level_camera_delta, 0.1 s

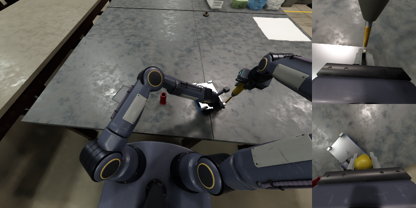R 442 463 385, 21 91 36, 86 0 -51, 34. L 421 637 376, 75 65 15, 19 1 -98, 10. Base. Camera 691, 0 86 51, 100 0 0

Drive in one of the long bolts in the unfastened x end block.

R501506499500500500466 L500500500500500500490 B500500500
